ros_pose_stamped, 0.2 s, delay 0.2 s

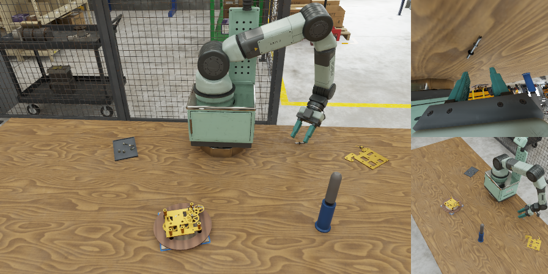R 7 321 54, 56 -43 -71, 60 80 0, 46. Camera 1105 63 806, -82 -10 -57, -10 99 -3
pose: {position: {x: 0.0067, y: 0.3214, z: 0.0539}, orientation: {x: 0.293, y: 0.876, z: -0.123, w: 0.362}}
gripper: {position: 0.0461}

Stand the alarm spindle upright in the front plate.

pose: {position: {x: 0.0068, y: 0.3210, z: 0.0514}, orientation: {x: 0.294, y: 0.876, z: -0.125, w: 0.361}}
